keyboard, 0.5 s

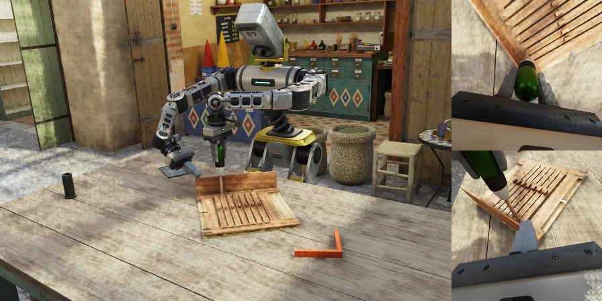R -143 576 1532, 67 54 -51, -60 0 -80, 0. L -54 506 1512, -1 100 0, -60 -1 -80, 35. Base. Camera 677, -2 30 95, 100 6 0

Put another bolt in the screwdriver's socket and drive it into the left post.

L> f2 x10
